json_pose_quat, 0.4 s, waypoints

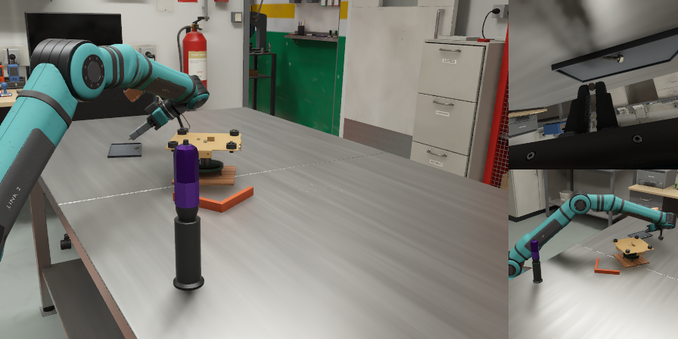R 650 698 41, -72 35 -60, -44 -90 0, 8. Base. Camera 198 -794 398, 49 82 -29, 86 -51 2
{"arm": {"position": [0.650, 0.698, 0.041], "rotation": [0.101, -0.870, 0.202, 0.438], "gripper": 0.008}, "base": [0.000, 0.000, 0.000]}

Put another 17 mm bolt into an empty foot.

{"arm": {"position": [0.646, 0.674, 0.081], "rotation": [0.071, -0.923, 0.214, 0.312], "gripper": 0.000}}
